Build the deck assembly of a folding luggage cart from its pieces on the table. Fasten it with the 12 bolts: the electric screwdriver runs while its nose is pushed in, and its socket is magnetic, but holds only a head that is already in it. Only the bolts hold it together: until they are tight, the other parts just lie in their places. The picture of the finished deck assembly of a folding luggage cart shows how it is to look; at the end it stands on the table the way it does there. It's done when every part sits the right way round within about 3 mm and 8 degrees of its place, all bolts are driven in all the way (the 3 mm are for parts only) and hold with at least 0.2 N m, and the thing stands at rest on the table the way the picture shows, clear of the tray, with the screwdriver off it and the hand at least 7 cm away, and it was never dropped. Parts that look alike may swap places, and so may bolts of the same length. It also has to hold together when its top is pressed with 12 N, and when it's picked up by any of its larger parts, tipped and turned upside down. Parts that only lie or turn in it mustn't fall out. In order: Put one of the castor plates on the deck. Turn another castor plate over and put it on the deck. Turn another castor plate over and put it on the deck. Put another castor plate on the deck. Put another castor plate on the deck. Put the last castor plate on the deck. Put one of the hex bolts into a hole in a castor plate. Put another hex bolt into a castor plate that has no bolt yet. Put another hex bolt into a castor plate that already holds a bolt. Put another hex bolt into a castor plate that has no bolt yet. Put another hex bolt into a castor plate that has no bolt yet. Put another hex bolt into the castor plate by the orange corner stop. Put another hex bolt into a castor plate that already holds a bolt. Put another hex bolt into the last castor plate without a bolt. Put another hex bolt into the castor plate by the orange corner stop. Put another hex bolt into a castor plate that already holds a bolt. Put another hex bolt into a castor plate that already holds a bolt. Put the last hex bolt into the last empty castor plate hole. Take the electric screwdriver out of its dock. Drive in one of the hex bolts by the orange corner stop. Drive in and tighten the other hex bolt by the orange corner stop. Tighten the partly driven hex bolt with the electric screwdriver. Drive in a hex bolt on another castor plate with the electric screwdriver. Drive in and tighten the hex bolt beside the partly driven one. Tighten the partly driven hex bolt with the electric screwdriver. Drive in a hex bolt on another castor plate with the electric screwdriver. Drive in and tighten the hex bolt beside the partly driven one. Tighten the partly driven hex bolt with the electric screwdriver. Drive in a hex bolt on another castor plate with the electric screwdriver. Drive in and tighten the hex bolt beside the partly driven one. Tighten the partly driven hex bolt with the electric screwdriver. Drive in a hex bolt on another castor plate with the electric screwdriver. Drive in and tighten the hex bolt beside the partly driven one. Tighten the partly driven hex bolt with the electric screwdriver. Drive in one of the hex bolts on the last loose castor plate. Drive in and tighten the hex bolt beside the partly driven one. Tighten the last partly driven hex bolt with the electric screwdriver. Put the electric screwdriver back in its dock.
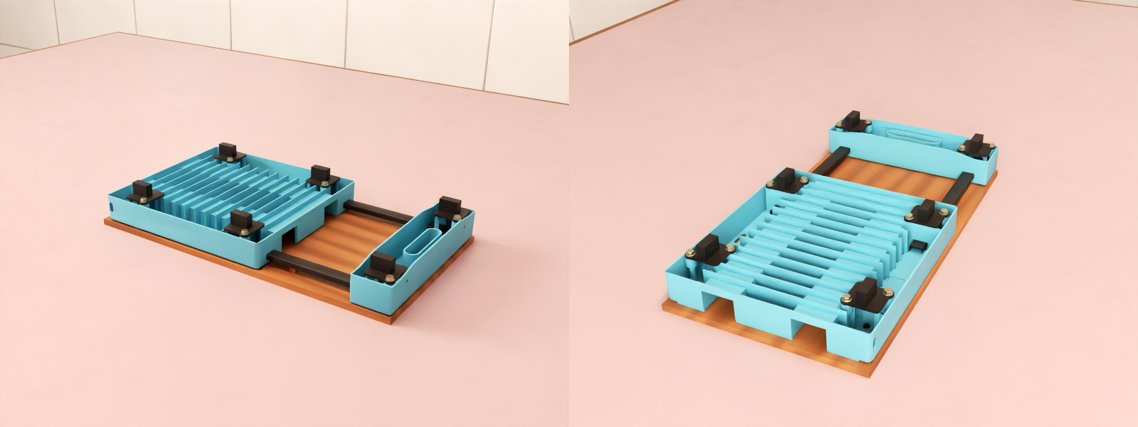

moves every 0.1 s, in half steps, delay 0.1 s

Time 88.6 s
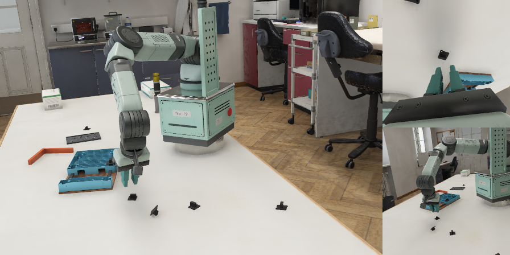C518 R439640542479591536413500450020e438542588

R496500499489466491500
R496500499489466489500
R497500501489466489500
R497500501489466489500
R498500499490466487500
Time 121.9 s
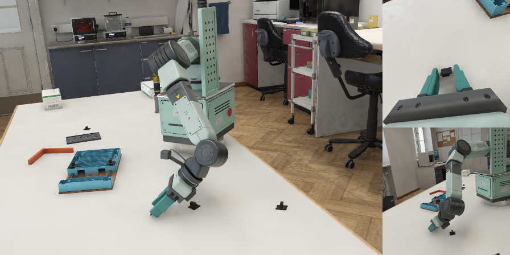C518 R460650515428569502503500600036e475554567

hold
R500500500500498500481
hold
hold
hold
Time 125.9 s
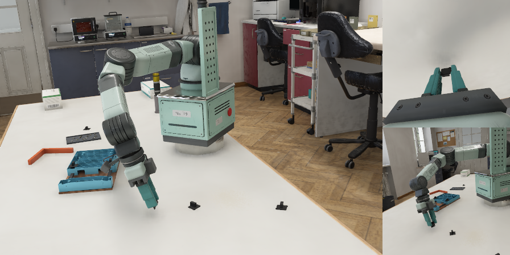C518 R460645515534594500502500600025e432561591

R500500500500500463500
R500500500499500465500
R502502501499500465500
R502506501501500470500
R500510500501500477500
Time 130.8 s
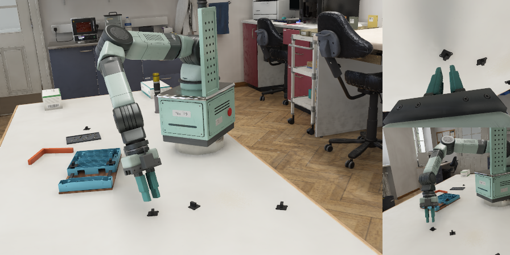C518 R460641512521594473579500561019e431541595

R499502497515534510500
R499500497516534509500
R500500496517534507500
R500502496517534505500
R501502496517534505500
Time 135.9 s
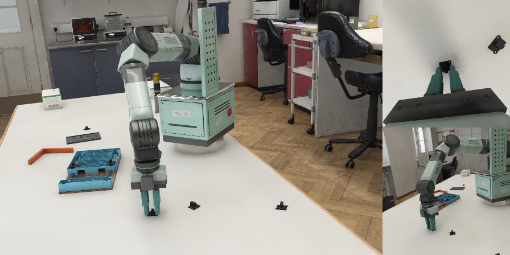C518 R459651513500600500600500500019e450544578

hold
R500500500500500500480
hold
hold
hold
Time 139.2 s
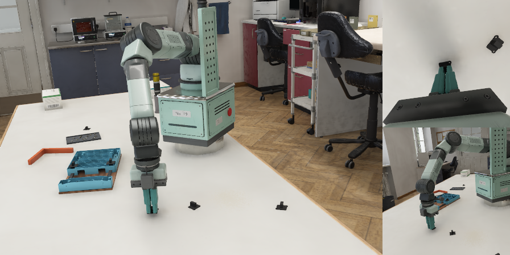C518 R459649513500600500600500498006e454540577

R486464518500530500500
R484462519500534500500
R484466519501536498500
R481470520500536500500
R480474522500538500500
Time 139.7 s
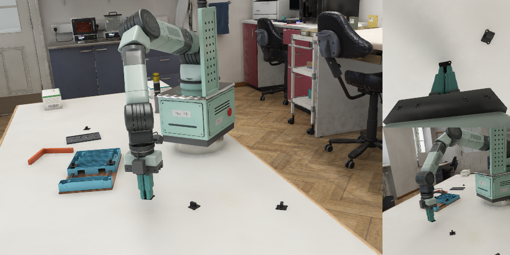C518 R455640518500600500596500472006e453530581

R482478523500538500500
R480480522500536500500
R481482520500536500500
R481486520500538500500
R483488521500538500500
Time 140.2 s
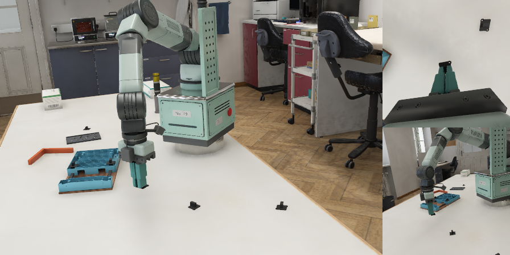C518 R450634523500600500581500442006e452521585

R483490521500538500500
R482492523500536500500
R483494521500536500500
R481494520500538500500
R481496520501538498500
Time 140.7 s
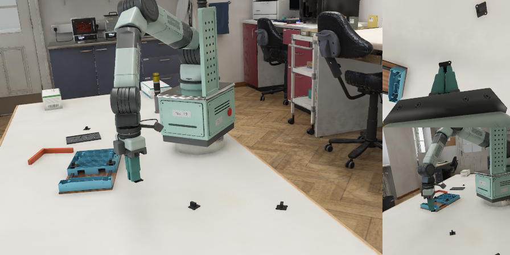C518 R445632529500600500556500417006e453516588

R480498522501538498500
R482498523500536500500
R483496521502536501500
R483498521502536501500
R483500521500536500500
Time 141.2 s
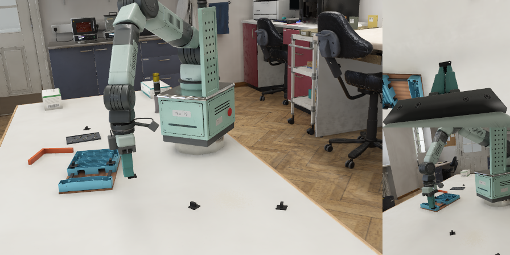C518 R440631535500600500525500403006e453513590

R483500521500536500500e494492509
R482500523500536500500
R480500522500538500500
R481502520500538500500
R483502521500536500500
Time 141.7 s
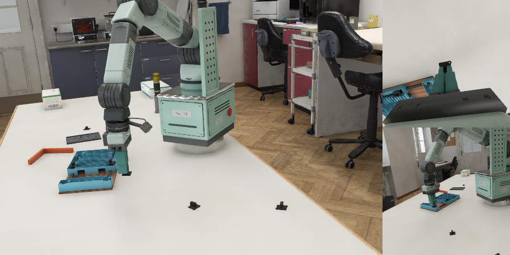C518 R436631541500600500491500400006e452510592

R483500521500536500500
R483500521500538500500
R482502523500538500500
R482502523499536502500
R480502522501536503500
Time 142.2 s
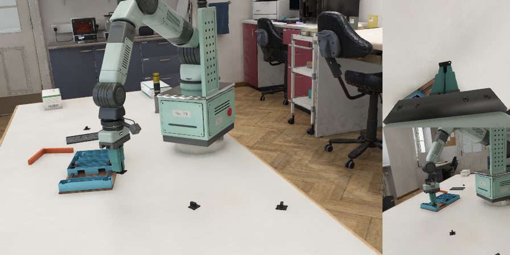C518 R431631547500600500457500409006e452509593

R483504521500538500500
R481506520500538500500
R480506522500538500500
R482504523500536500500
R482504523500538500500
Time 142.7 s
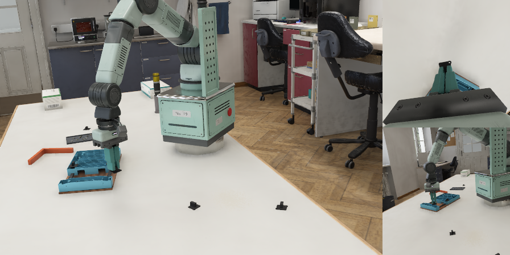C518 R426632552500600500429500429006e452508593

R481506520500538500500
R481508520500536500500
R482508523500536500500
R482506523500538500500
R483506521500536500500
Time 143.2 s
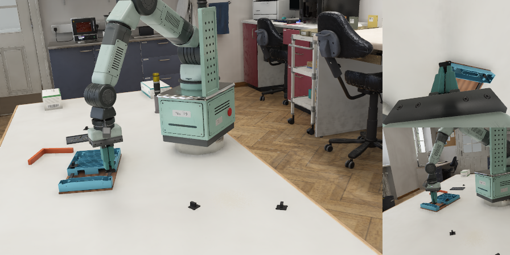C518 R421634558500600500410500457006e451508594

R483508521500538500500
R484510519500534500500
R487512516500528500500
R491512511500520500500
R493514506500512500500
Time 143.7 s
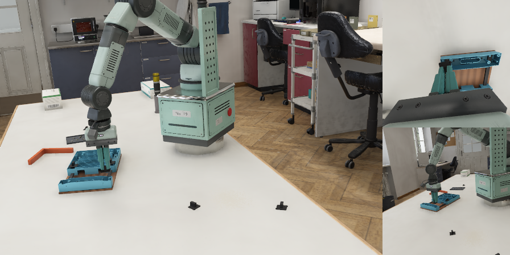C518 R417636563500600500401500487006e450509594

R497510503
R499508502500502500500
hold
hold
hold
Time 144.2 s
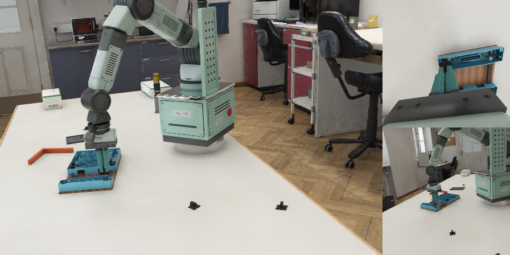C518 R416639564500600500400500493006e449511593

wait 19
R500502500
R500506500
R500512500
R498516499
R499516497
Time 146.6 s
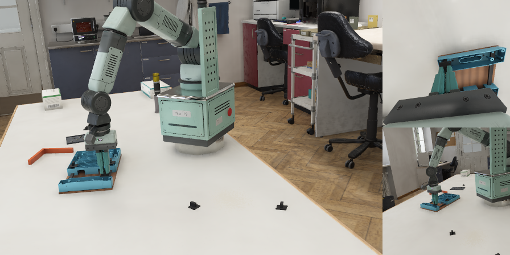C518 R416640564500600500400500493006e449512593

R501514498
R502512501
R500508500
hold
R498502499
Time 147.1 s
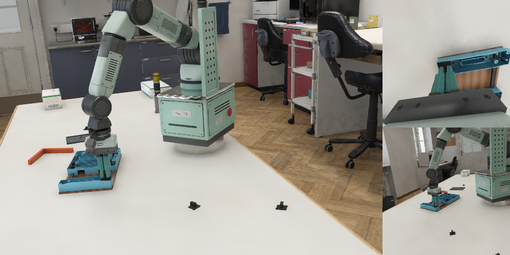C518 R416644564500600500400500493006e448515592

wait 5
Re510502491
hold
hold
hold
hold
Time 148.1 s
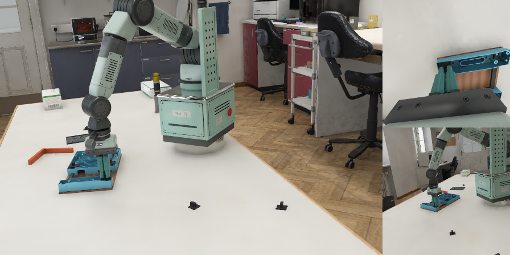C518 R416644564500600500400500493006e449515591

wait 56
R502500501500500500515
R502500501500500500508
R500500500
hold
hold
R500498500
R500496500
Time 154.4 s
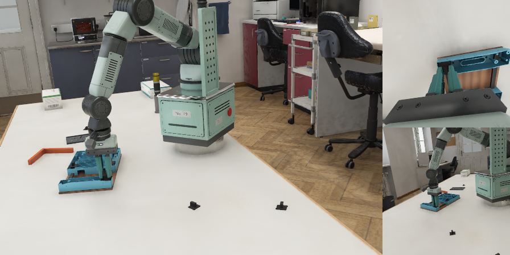C518 R416644564500600500400500493014e449515591

R501490498
R506484496500498500500
R520478489500494500500
R526480484500492500500
R517488490e498488510
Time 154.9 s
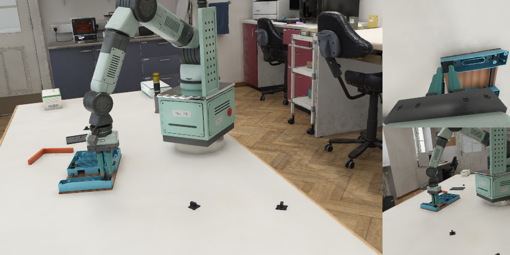C518 R419640562500600500400500490014e451512591

Re477494521
Re469498524
Re469500524
R500500500e468502526
R503500499500498500505e471502525
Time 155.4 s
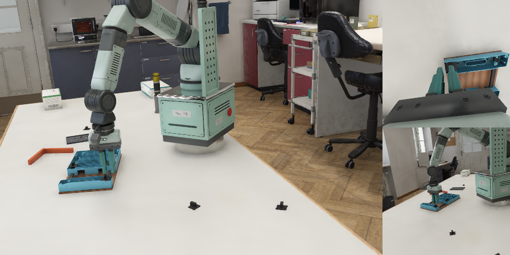C518 R420639562500600500401500489014e447511595

R526490484500490500500
R557480465500482500500e525486491
R580478451500474500500
R585482450500472500500
R587488449500470500500
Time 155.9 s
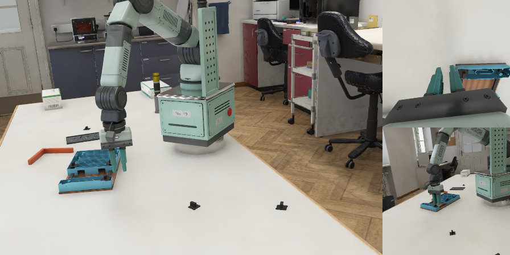C518 R433635554500600500403500475019e449508596

R587494451500472500500
R589498450501472498500
R589500452501472498500
R591502451500472500500
R588506454500472500500e544514470
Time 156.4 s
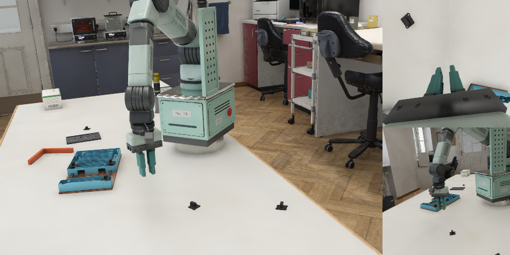C518 R456634541500600500413500450019e462508588

R590510452500472500500
R588516454500472500500
R581522459500474500500
R572524466500478500500e533532472
R551520475500484500500
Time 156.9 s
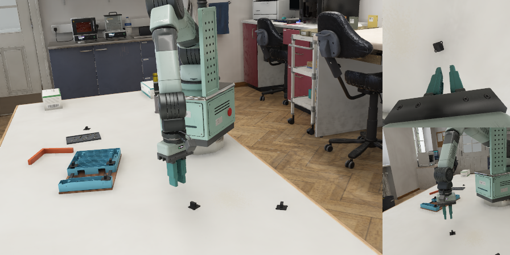C518 R479638529500600501428500430019e474514579

R530514484498490499500
R512506492
hold
R500500500500500500500
hold
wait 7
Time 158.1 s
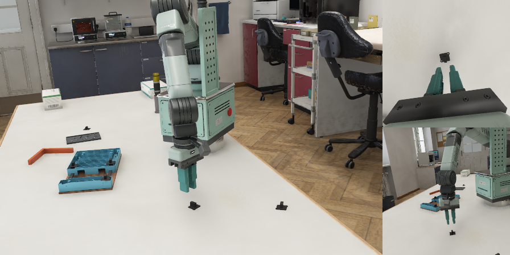C518 R484641526500600500433500426019e478518576

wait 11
R500502500
R501508498
R503514497
R506524496e497522490
R507532494
R507534494e494532487
